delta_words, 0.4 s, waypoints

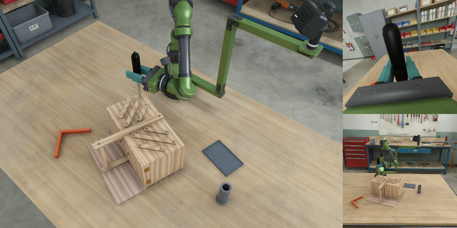R -145 679 796, -88 1 48, 48 0 88, 34. Camera 1745, 0 76 65, 100 0 0

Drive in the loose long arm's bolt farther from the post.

R down 3 away 1 tipaway 0 close 34
